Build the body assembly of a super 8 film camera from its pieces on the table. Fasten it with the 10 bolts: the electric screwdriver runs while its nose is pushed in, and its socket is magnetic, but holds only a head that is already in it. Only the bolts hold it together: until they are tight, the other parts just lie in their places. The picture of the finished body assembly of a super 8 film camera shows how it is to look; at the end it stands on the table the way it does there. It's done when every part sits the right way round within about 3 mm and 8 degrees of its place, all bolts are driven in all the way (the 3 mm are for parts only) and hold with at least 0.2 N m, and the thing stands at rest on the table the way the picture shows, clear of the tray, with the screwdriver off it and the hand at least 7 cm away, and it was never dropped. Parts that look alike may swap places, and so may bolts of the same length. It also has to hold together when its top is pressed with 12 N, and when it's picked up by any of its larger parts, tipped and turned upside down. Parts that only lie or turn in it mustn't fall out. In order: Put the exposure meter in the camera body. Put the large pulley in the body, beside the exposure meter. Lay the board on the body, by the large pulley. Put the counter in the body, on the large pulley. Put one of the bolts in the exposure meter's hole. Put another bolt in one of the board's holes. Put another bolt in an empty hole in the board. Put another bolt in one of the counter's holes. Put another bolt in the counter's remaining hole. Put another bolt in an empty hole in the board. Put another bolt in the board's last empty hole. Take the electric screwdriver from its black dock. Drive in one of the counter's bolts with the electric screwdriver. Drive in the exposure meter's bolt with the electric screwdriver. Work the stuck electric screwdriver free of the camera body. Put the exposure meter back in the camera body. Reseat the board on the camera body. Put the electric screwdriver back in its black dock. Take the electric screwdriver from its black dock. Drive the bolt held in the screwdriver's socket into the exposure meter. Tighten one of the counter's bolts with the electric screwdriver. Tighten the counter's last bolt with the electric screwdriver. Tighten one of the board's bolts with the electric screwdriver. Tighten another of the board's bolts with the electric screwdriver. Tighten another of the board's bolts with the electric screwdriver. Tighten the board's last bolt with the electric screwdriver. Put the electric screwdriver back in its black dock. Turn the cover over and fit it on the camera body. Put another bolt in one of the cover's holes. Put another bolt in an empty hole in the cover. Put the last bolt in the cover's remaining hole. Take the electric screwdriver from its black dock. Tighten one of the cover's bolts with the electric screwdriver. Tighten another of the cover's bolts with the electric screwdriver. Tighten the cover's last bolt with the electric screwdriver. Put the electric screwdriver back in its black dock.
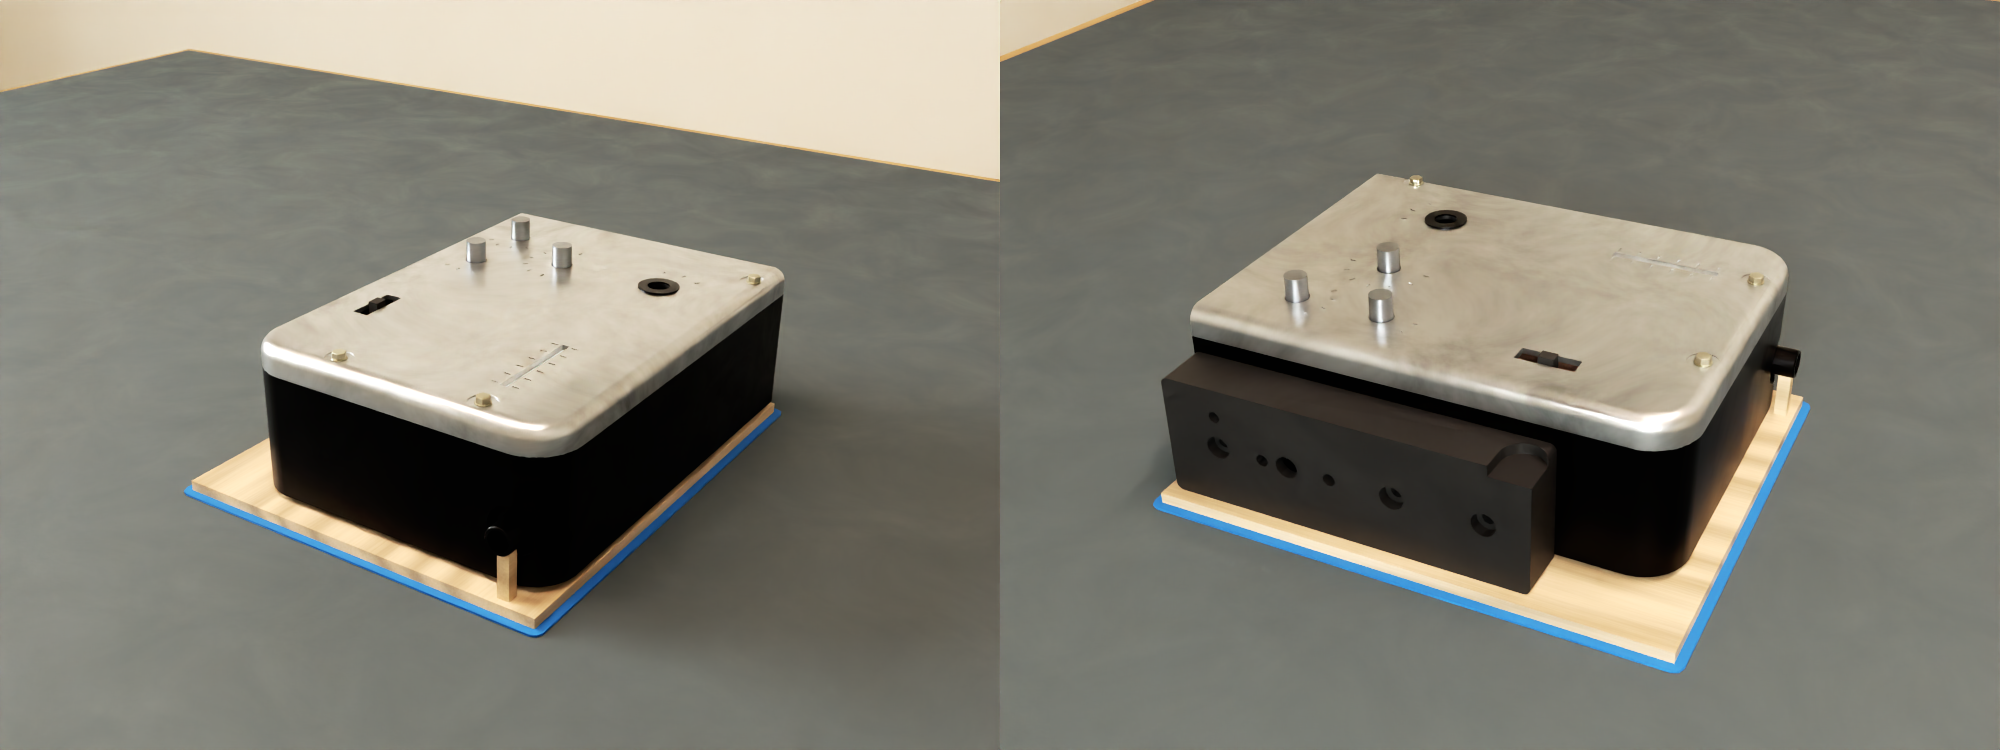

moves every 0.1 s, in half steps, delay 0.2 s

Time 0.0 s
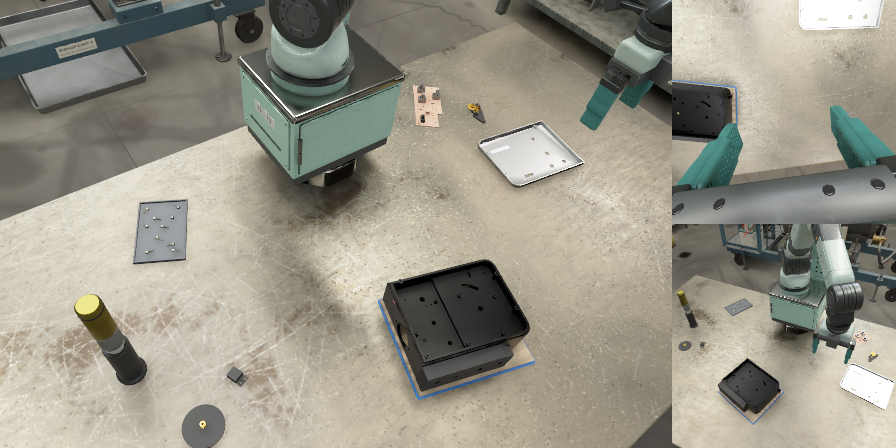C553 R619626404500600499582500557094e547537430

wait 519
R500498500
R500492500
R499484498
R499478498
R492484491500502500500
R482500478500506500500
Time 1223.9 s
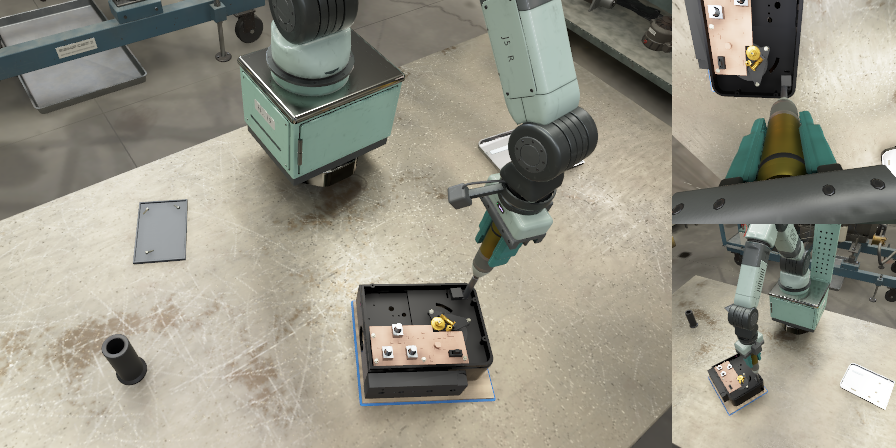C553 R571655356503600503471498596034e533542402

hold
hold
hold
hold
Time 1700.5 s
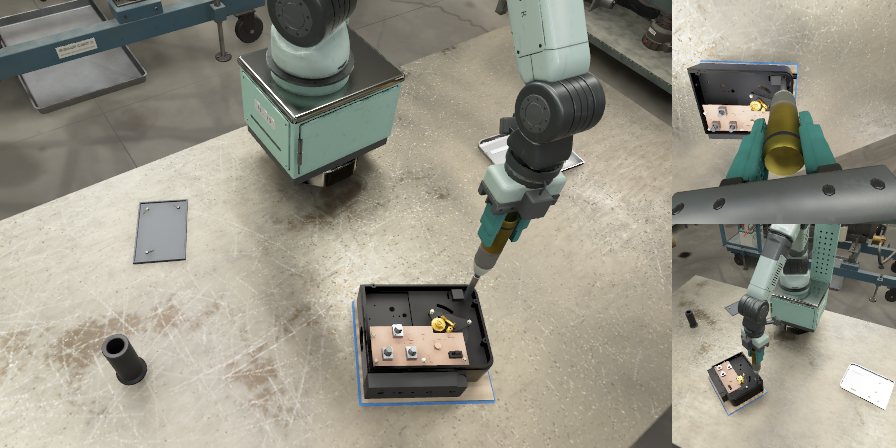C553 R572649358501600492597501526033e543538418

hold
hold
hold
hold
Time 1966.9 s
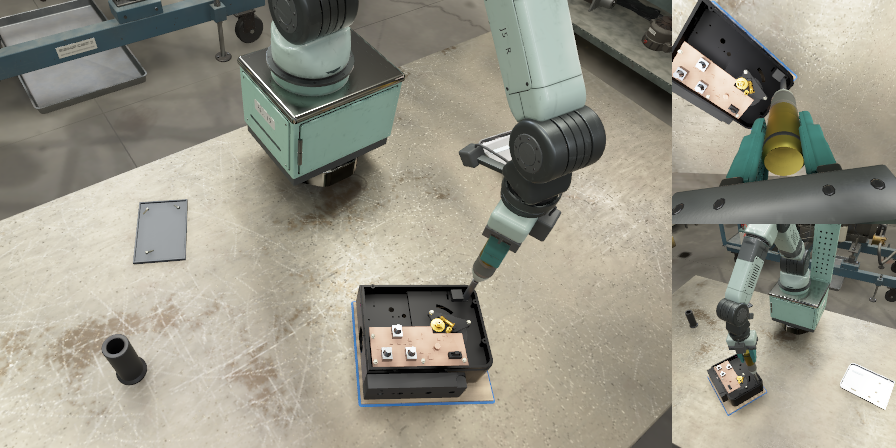C553 R571649352507600507558491581033e534541403

R499500498501500502500
R493500497503500498500
R492500495
R496500498502500499500
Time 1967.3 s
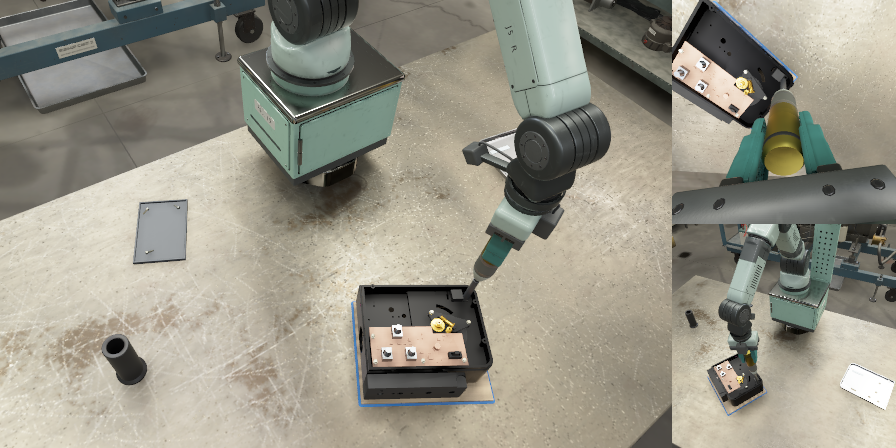C553 R571649352506600506557491581033e535541404

hold
R500500500
hold
hold
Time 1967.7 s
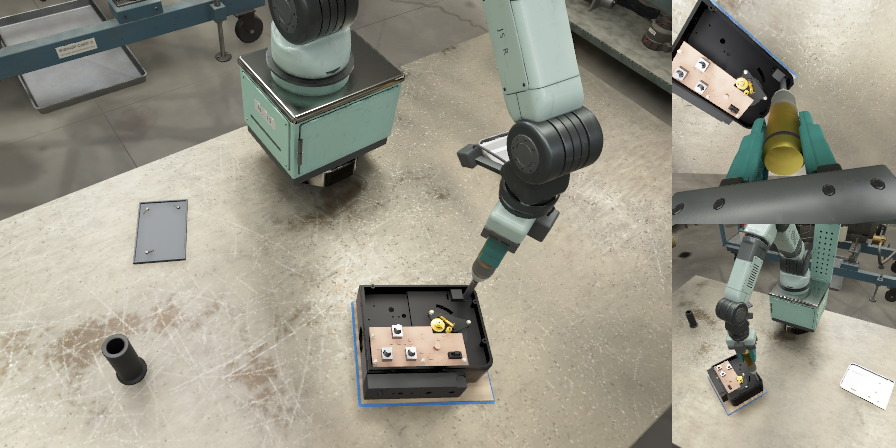C553 R570649351508599507558490581033e533541403

hold
hold
hold
hold
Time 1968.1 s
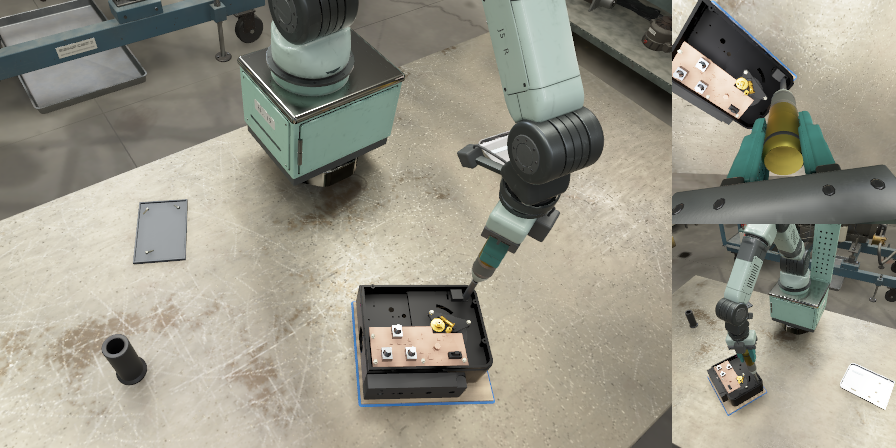C553 R570649351508599507558490581033e533541403

hold
R502500499501500502500
R501500497502500503500
R499500494503500501500
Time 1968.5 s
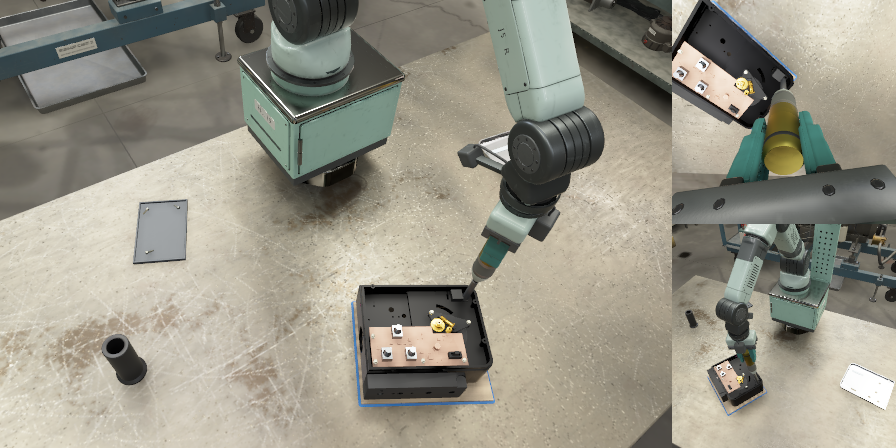C553 R570649351507599507558490581033e534542403

R496500493504500500500
R496500493
R498500497
R504498502498500504500
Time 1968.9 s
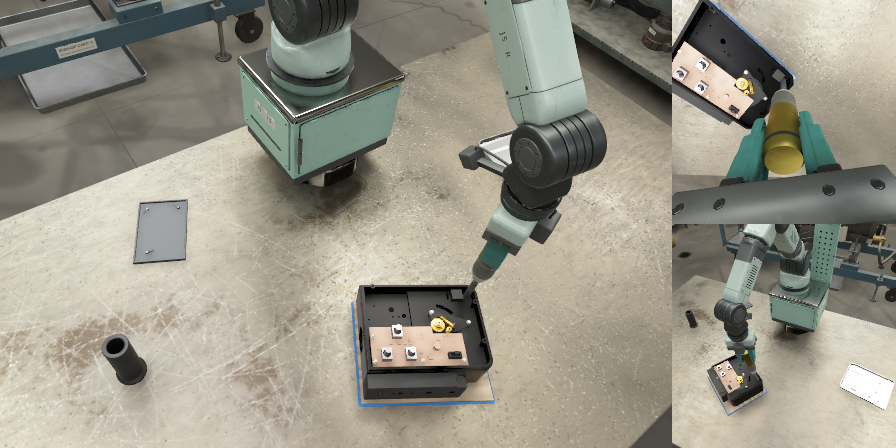C553 R570649351508599509557488581033e534542402

R507500503497500507500
R507498503497500507500
R505498504496500505500
hold
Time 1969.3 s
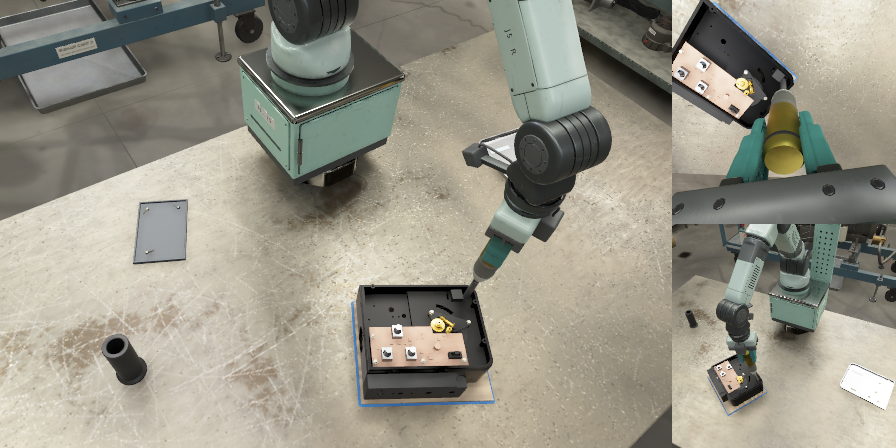C553 R571649351505600507558491581033e535542403

R501500497
R497500495502500499500
R492500491505500497500
R492500491505498497500
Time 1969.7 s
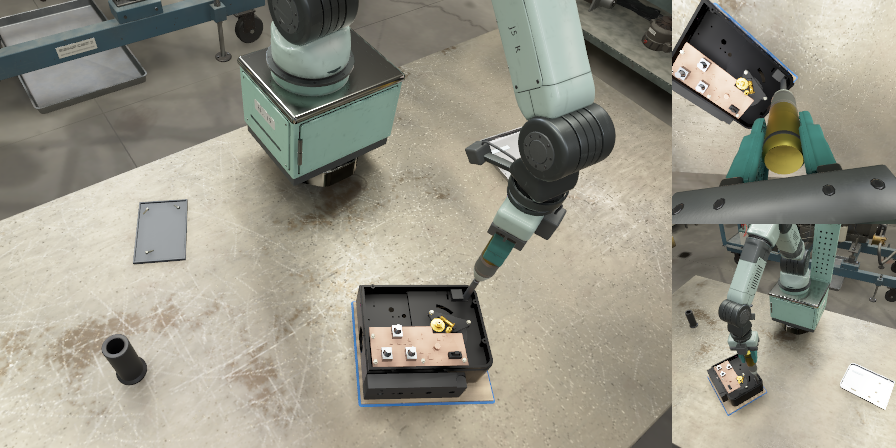C553 R571649352505600507558491581032e535542404

R495500492503500498500
R497500495502500499500
R499500498500500500500
R504500502498500504500
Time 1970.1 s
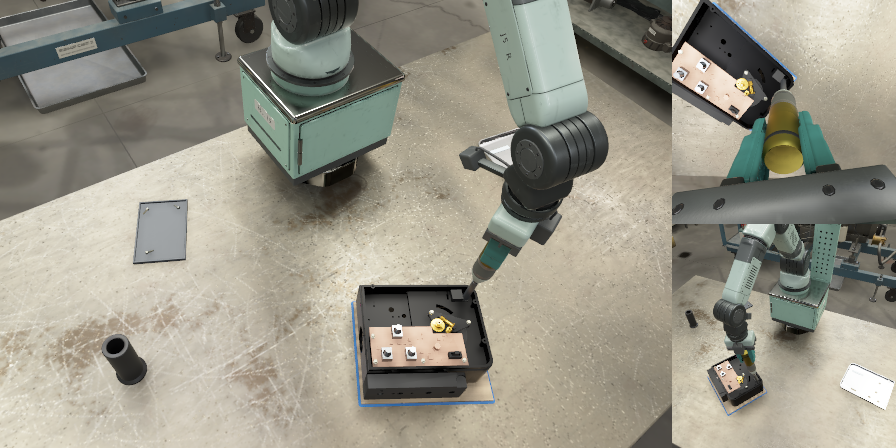C553 R570649351507599510557488581033e534542402

R505500504496500505500
R506500506496500505500
R505500504496500505500
R504500502
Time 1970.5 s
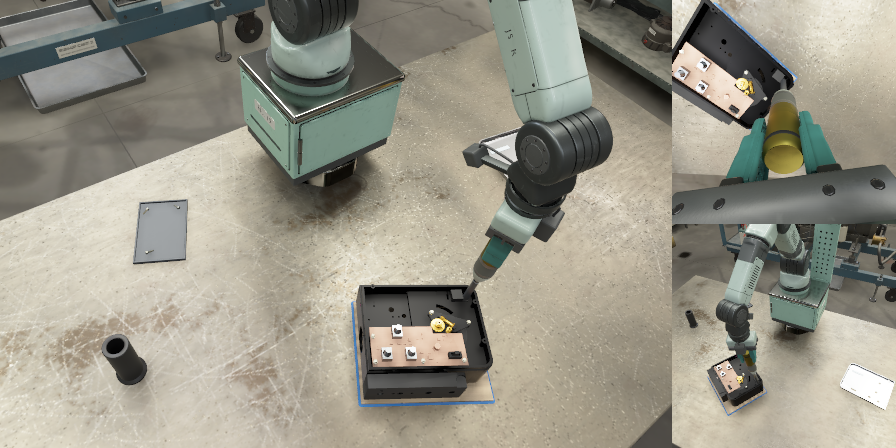C553 R571649351505600508558491581033e535542403

R499500498
R494500494502500499500
R493500493503500498500
R497500495
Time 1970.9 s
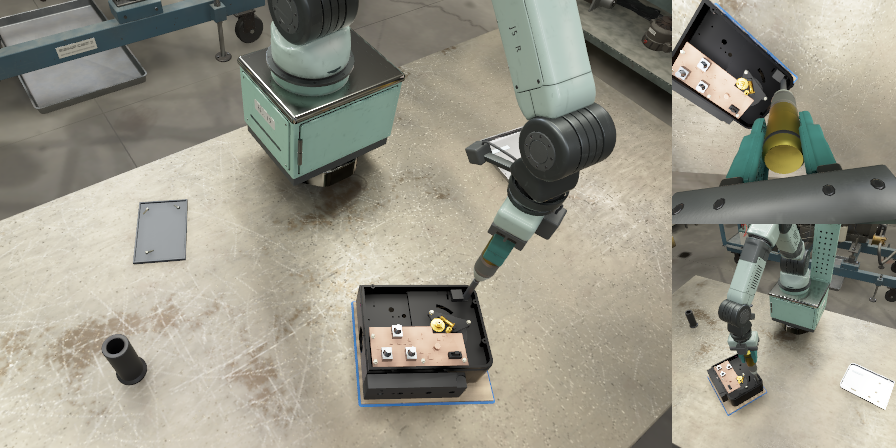C553 R571649352504600507558492581033e535542404

hold
R500502500
R499500498
hold
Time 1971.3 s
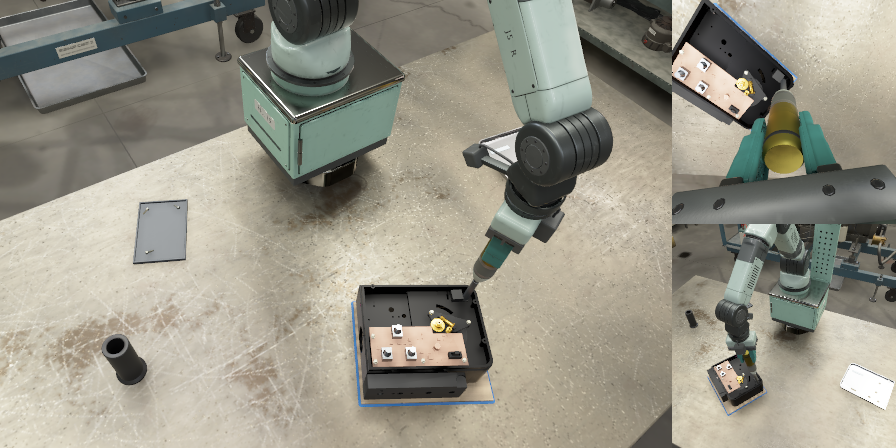C553 R571649351505599508558490581033e535542403

hold
hold
hold
hold
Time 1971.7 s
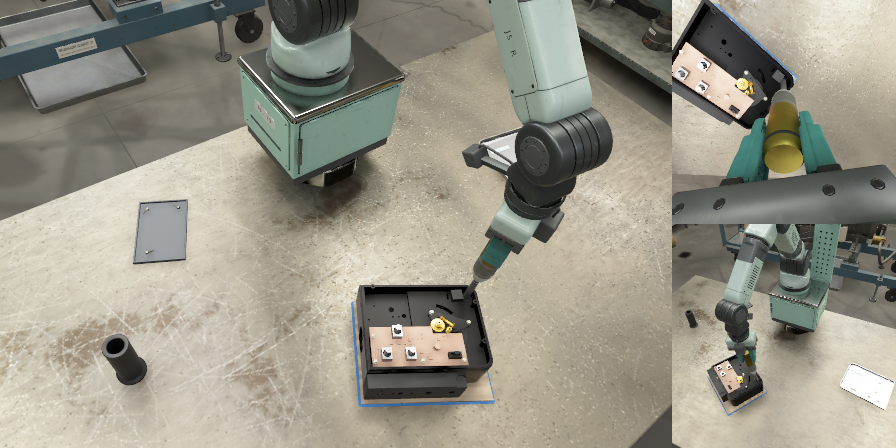C553 R571649351506599508558490581033e534542403

hold
R502500499499500503500
R503500498
R501502494501500502500
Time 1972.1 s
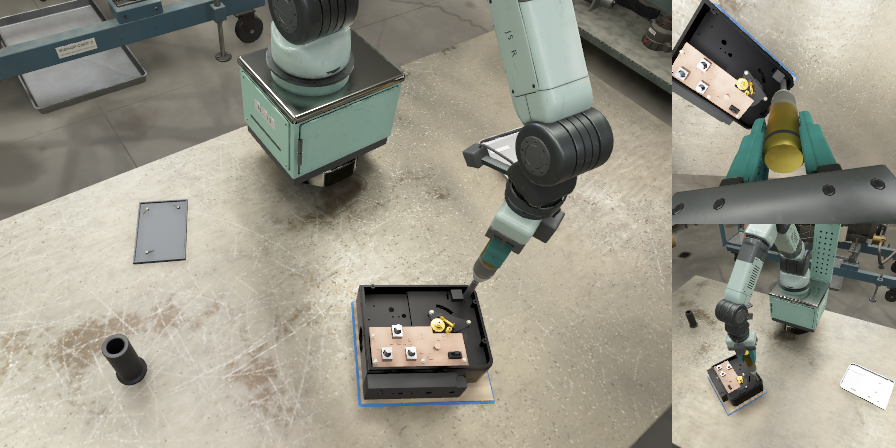C553 R571649351505599509558490581033e535542403

R500502493503500501500
R499502494
hold
R501500502497500502500
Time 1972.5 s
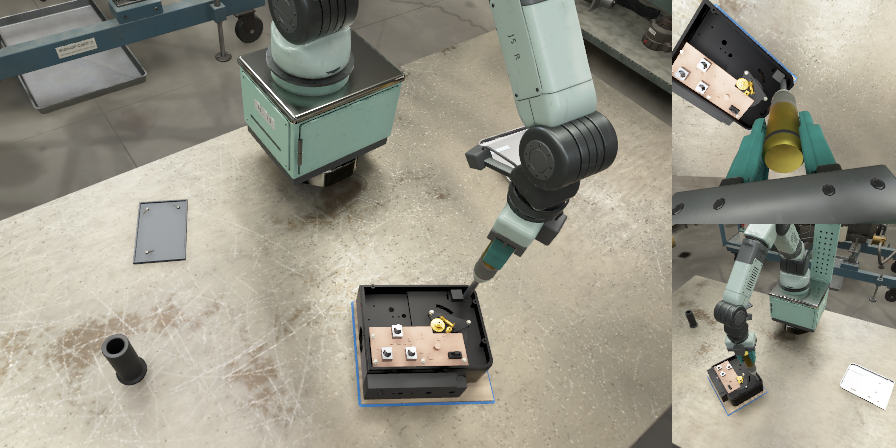C553 R571649350504599510558489581032e535543402

R503500505493500504500
R505500508492500505500
R503500505493500504500
R502502503
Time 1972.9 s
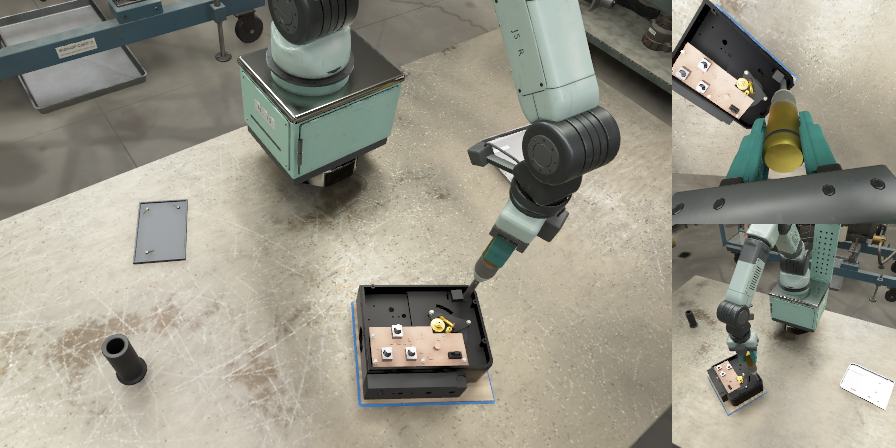C553 R572649352503600507558492581033e536543403

R500502500
R497502495500500500500
R495502492503500498500
R494502490505500497500
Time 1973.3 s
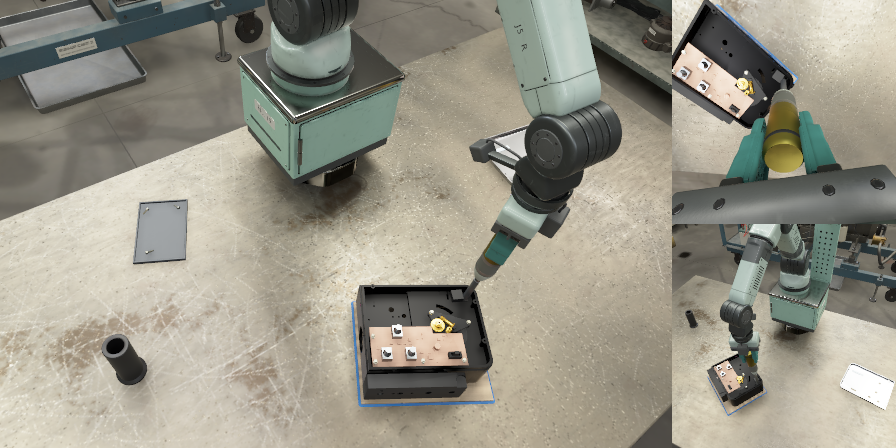C553 R572649352503600507558493581033e536542404

R496502490503500498500
R499502494
hold
R504502502497500502500
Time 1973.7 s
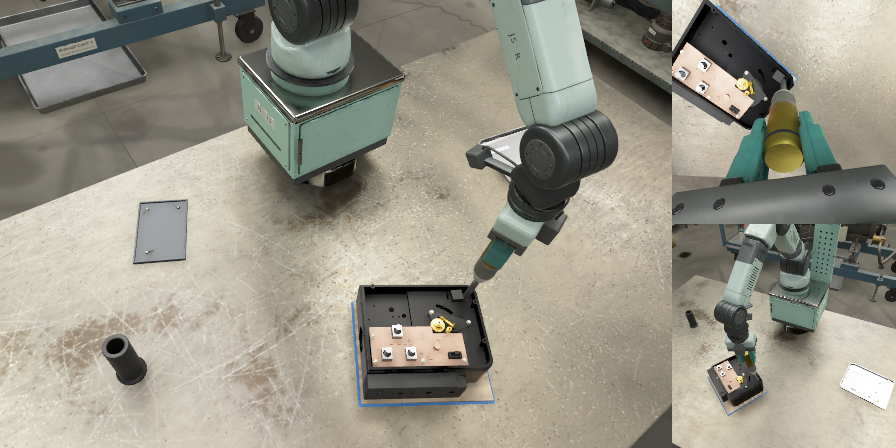C553 R571649350505599510558489581032e535543402

R506500506493500504500
R505500508492500505500
R504502507
R502502503495500503500
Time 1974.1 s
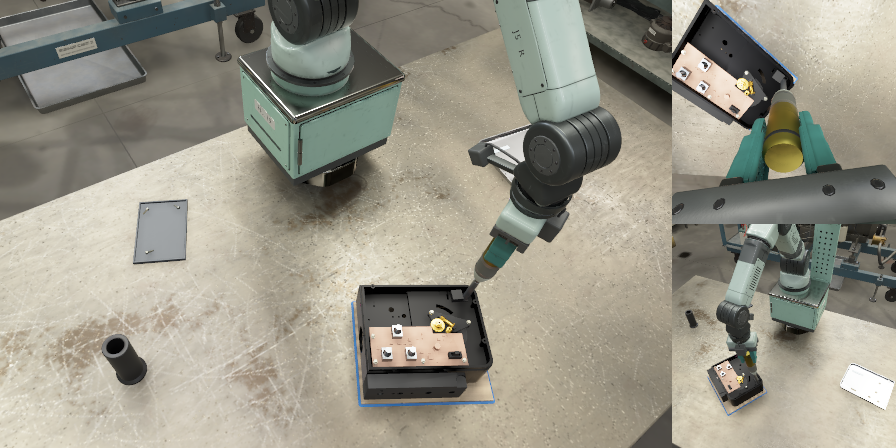C553 R572649352503600507558493581033e536542404

R502502499497500502500
R497502495500500500500
R495502492503500498500
hold
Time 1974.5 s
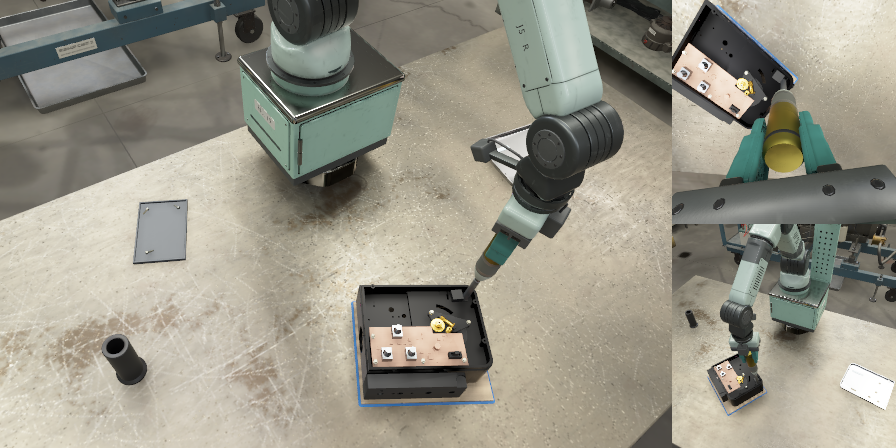C553 R572649352502600507558493581033e537542405

hold
hold
hold
hold
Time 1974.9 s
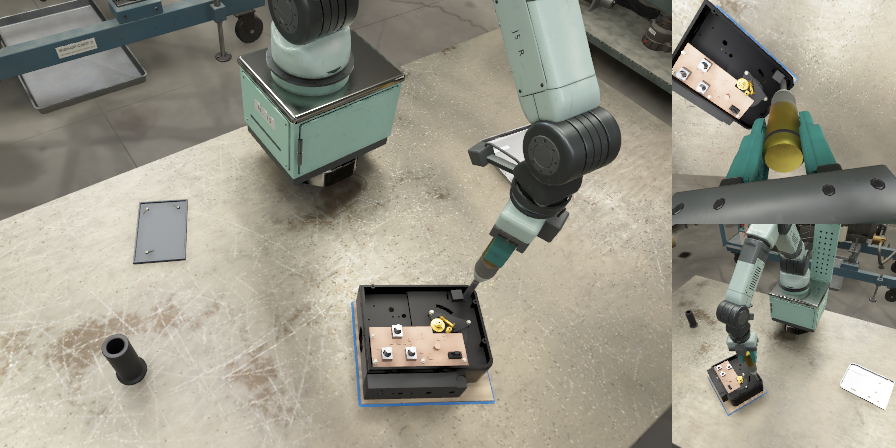C553 R572649351503600508558491581033e536543403

hold
hold
hold
hold
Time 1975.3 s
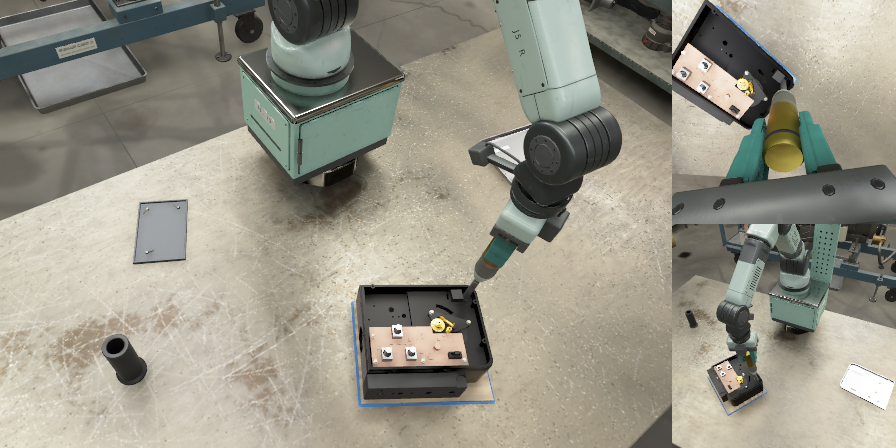C553 R571649351503600509558491581033e536543403

hold
R503500498499500503500
R504500495500500504500
R503500493502500503500
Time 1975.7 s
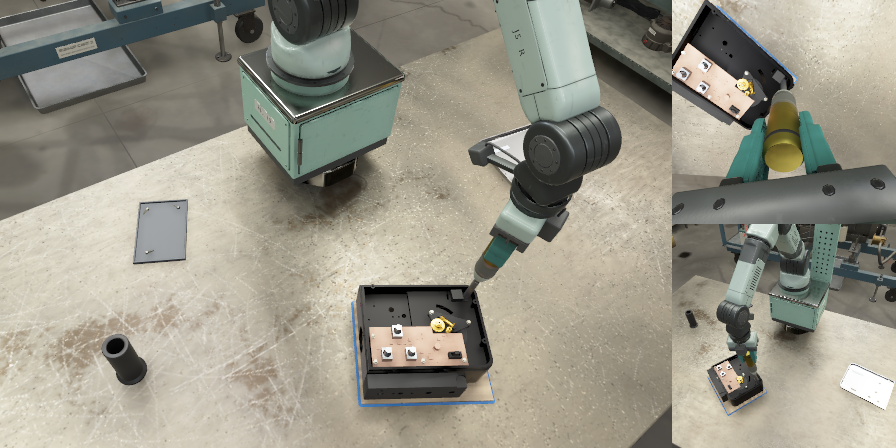C553 R572649351503600508558492581033e536543403

R499500491504500502500
R500500493504500502500
hold
R501500502498500504500
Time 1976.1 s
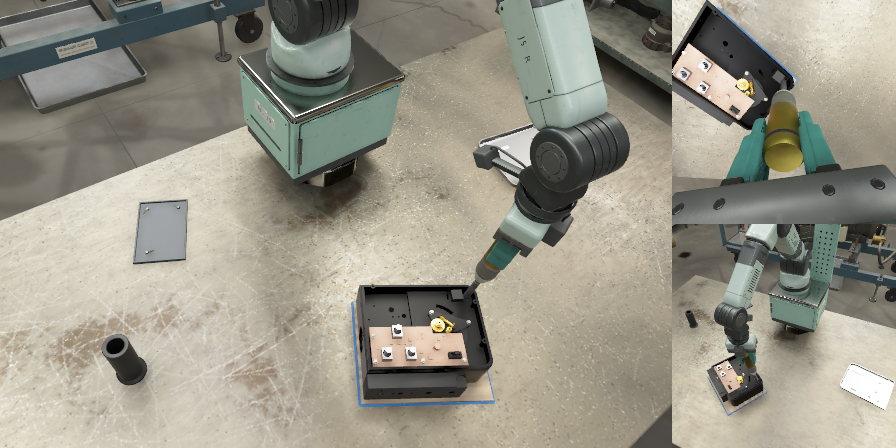C553 R572649350502599511558490581033e537544402

R501500506495500503500
R503498508492500503500
R503498508
R502498503495500503500
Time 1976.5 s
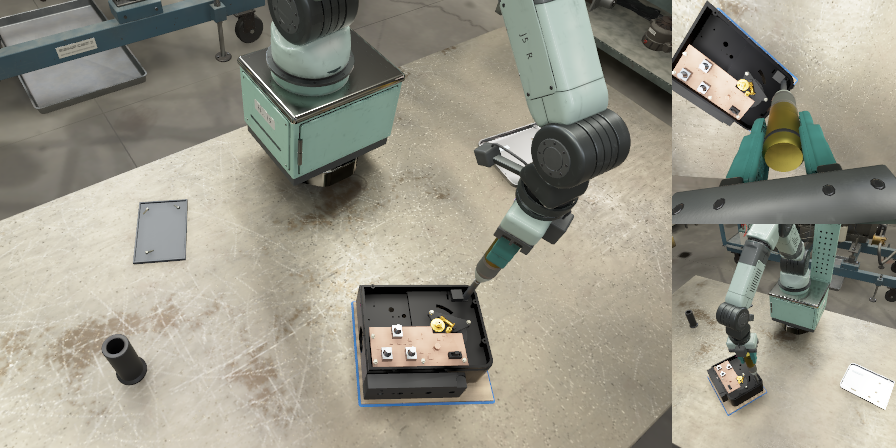C553 R572649351501600509558493581033e537544403

hold
R499500494500500500500
R498500489504500500500
R498500489504500500500
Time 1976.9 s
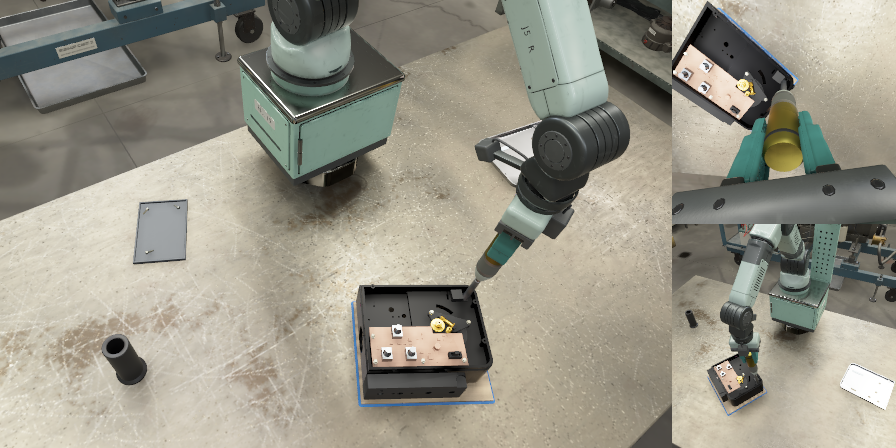C553 R572649352500600508558493581033e537543404

R499500491504500500500
R500500493
hold
R500500500498498501500
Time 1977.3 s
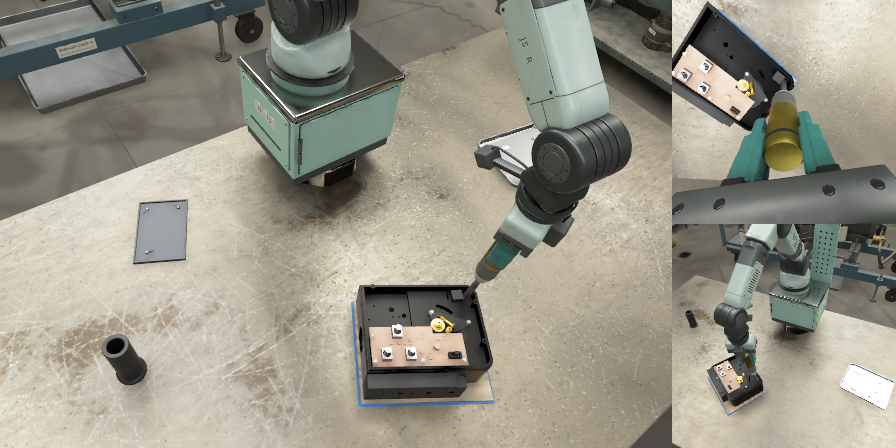C553 R572649350501599512558490581033e537544402

R502500503494500501500
R503500508492500503500
R503498508491500501500
R502500503
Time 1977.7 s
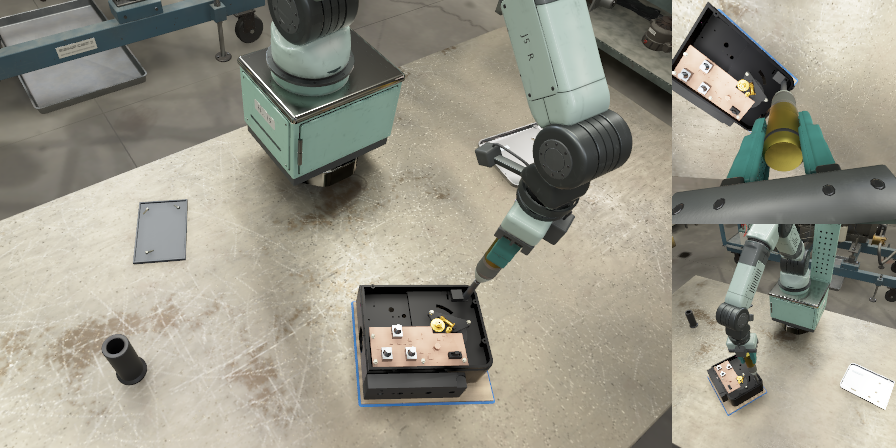C553 R572649351500600510558492581033e537544402

hold
R500500493500500500500
R499500491502500499500
R499500491502500499500
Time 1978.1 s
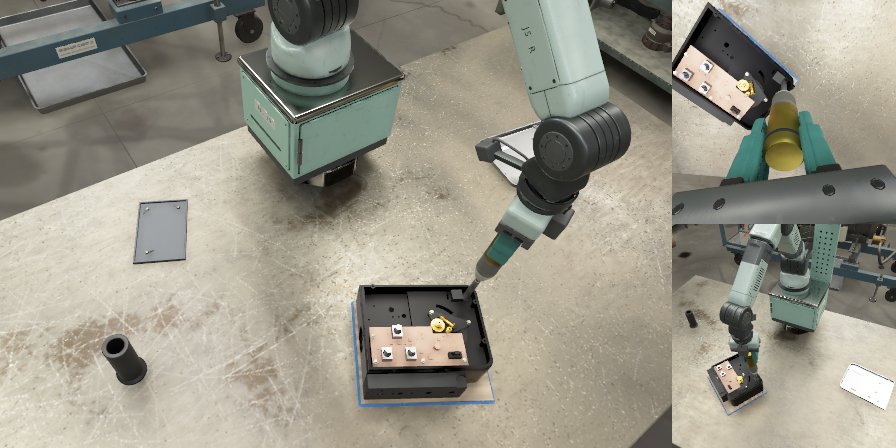C553 R573648352500600508558494581033e538543404

hold
hold
hold
hold
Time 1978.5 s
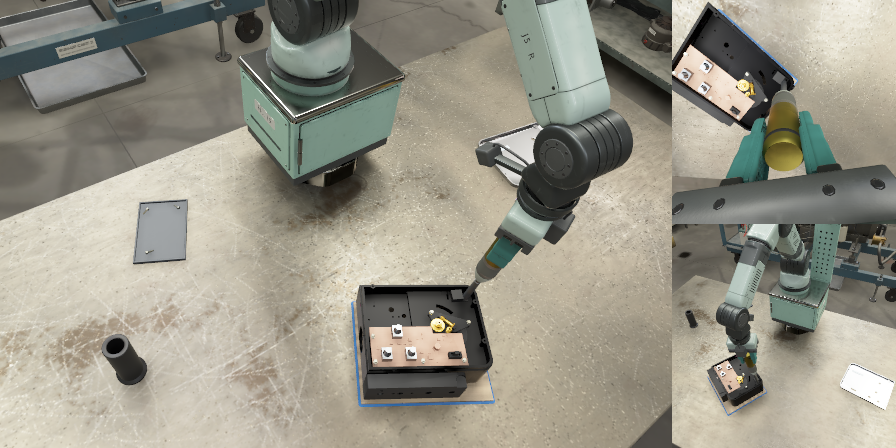C553 R572649351500600510558492581033e537544403

hold
hold
hold
hold
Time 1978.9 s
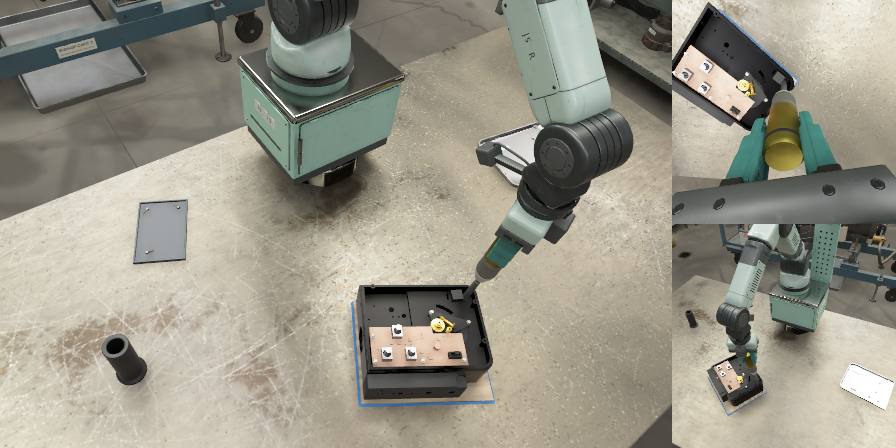C553 R572648351500600510558492581033e537544403

hold
R502500499
R503498501497500502500
R504498495500500504500
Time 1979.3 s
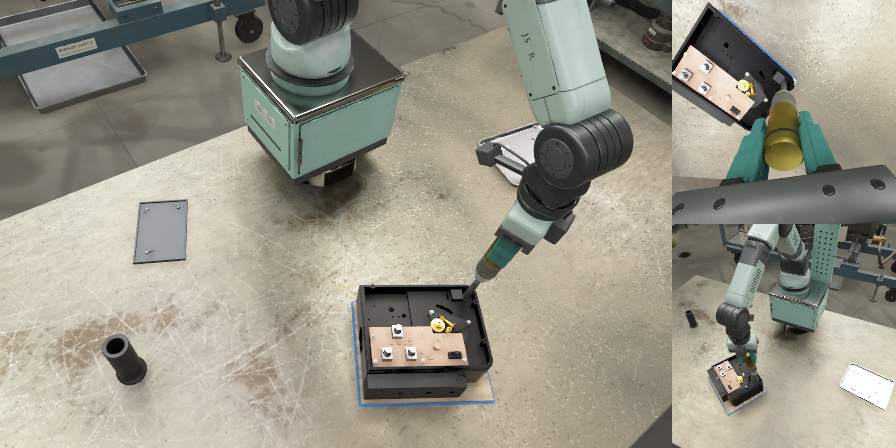C553 R572648351500600510558492581033e537544403

R505498492504500502500
R502498492504500502500
hold
R500498500498500501500
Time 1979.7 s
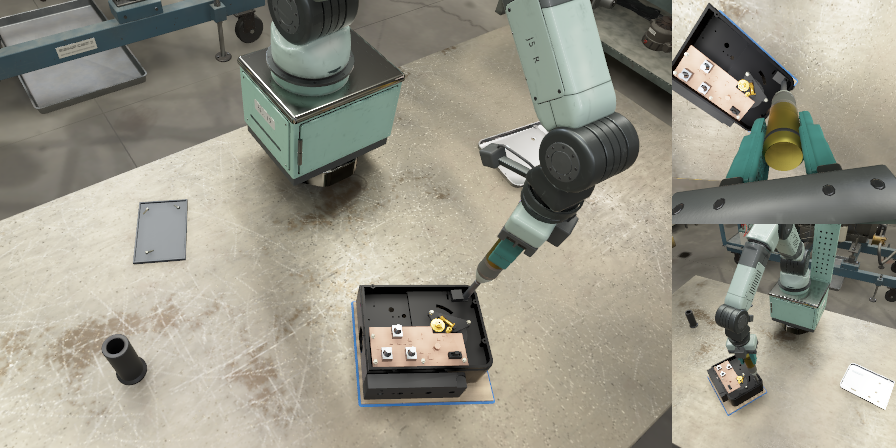C553 R573649350498599511558492581033e538545402

R501498506494500501500
R503498508491500501500
R503498508491500501500
R500498504
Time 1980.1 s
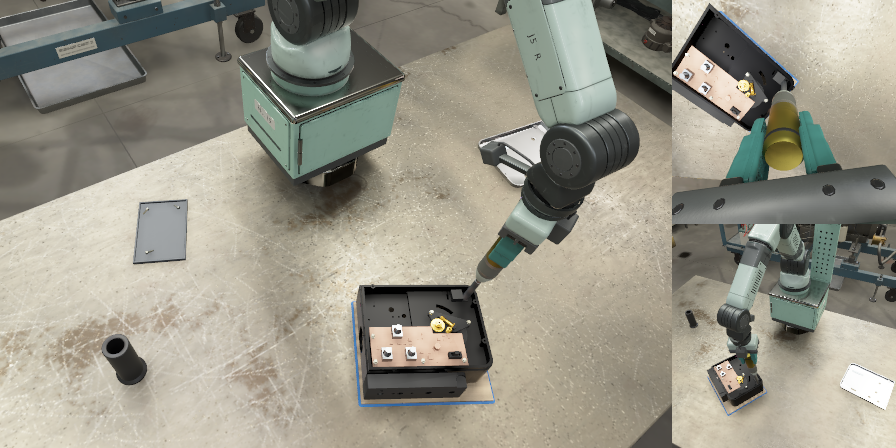C553 R573648351498600509558493581033e538544403

R501498502
R501498497498500501500
R502498492503498501500
R500500488504500500500
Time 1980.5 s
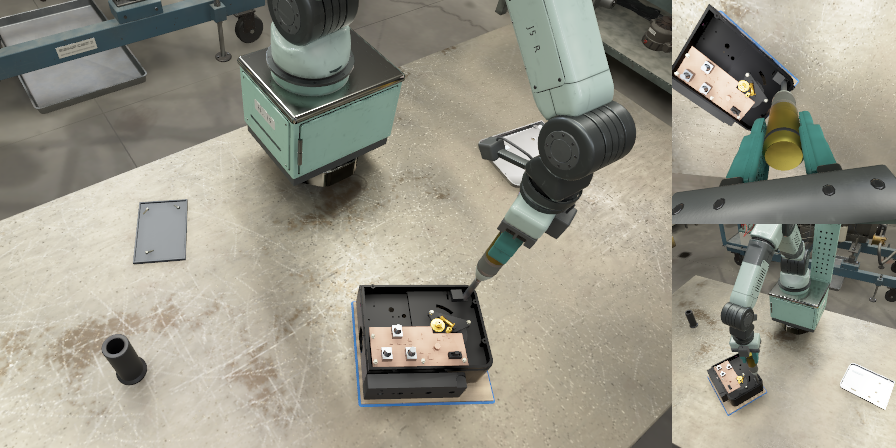C553 R573648352498600508559495581033e539543404

R501500490504500500500
R502500492503500501500
R501500494
R502500499497500499500
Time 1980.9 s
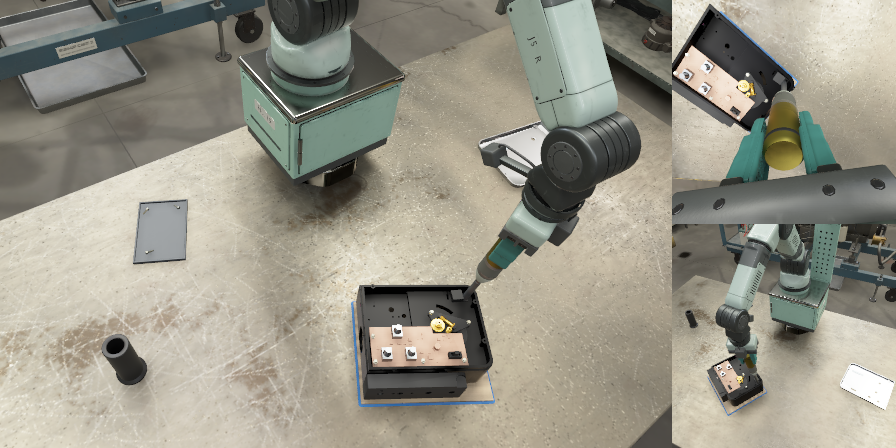C553 R573648350498599512558492581033e538545402

R500498504493500500500
R503498508491500501500
R503498508491500501500
R501498506493500500500
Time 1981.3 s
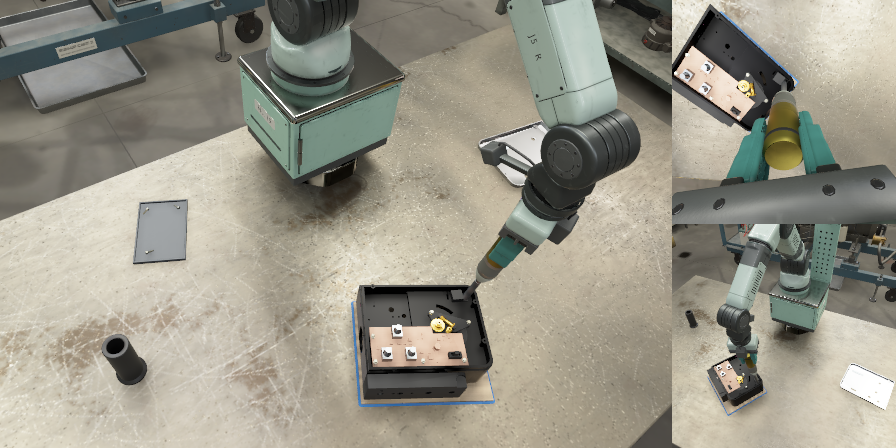C553 R573648351498600510558494581033e538545403

hold
R501500494
R501500490503500501500
hold
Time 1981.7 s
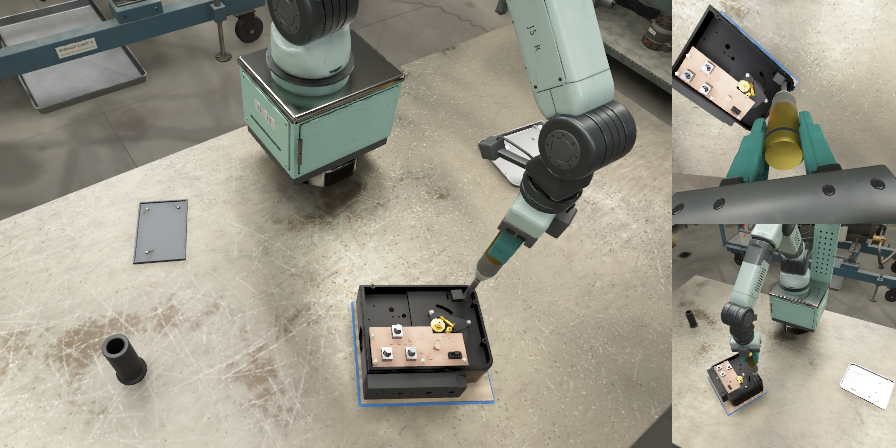C553 R573648352498600507558495581033e538543405

hold
R502500499
hold
hold
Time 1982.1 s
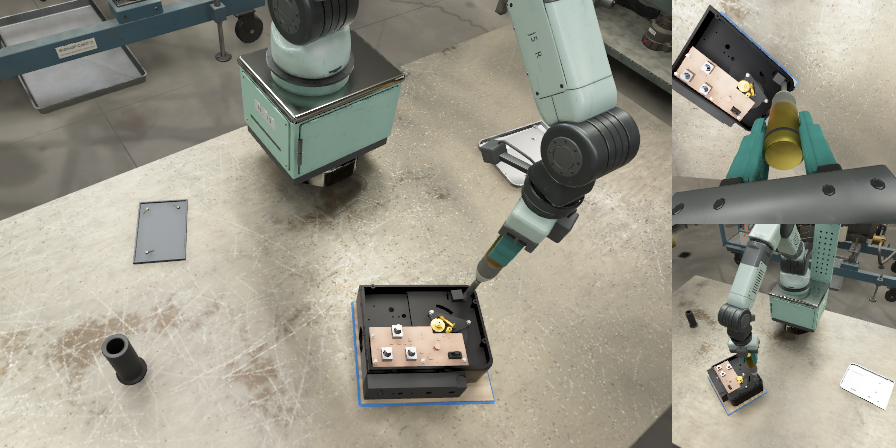C553 R573648351497600510559494581033e539544403

hold
hold
hold
hold
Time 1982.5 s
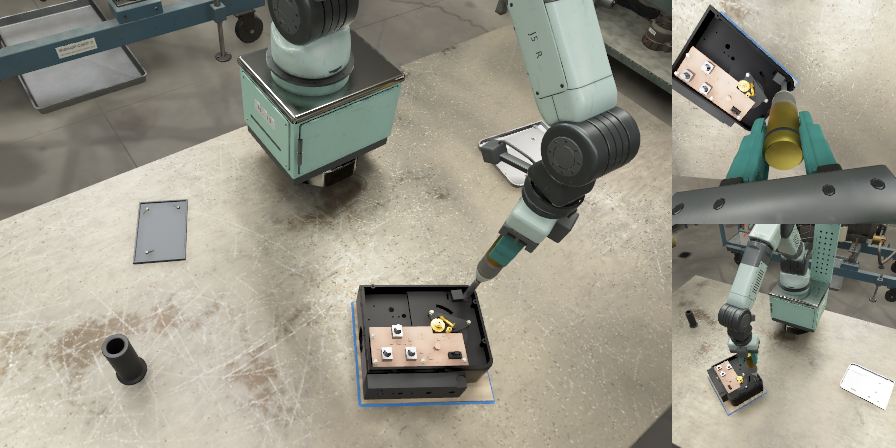C553 R573648351498600510558494581033e539544403

hold
R502500499
R503498501
R503498498499500503500
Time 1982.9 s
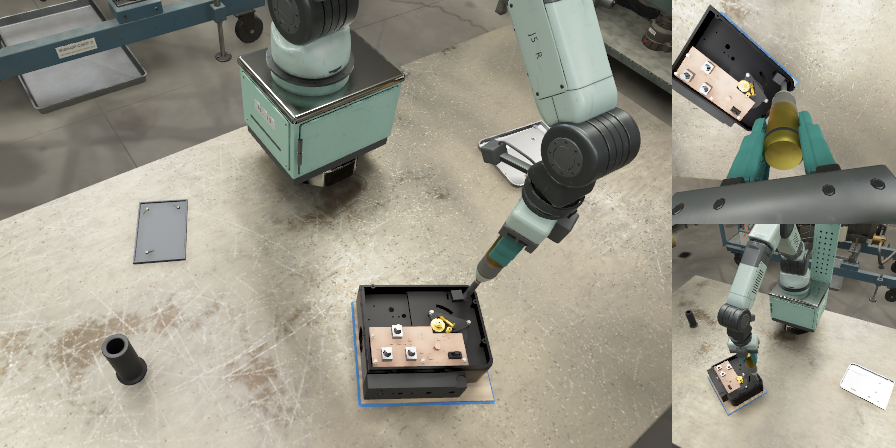C553 R573648351497599510559493581033e539544403

R506498494502500503500
R503498493
hold
R503496501
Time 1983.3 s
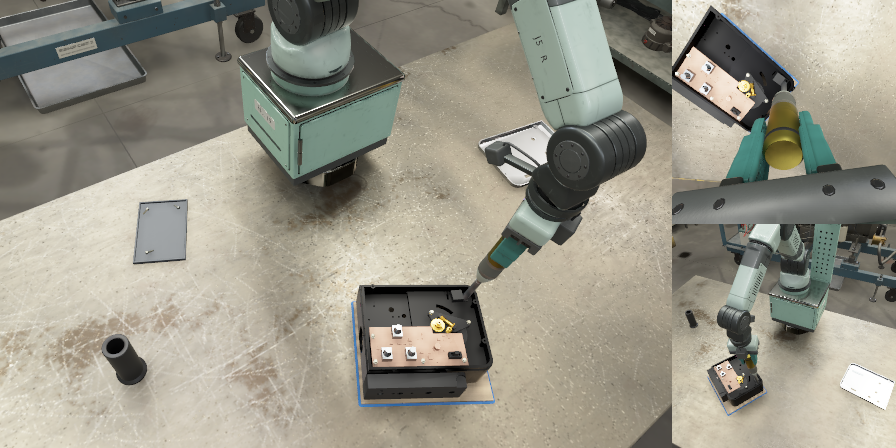C553 R574648351496599511559493581033e539545402

R501496506494500499500
R501496509490498499500
R503496508
R500496504493500500500
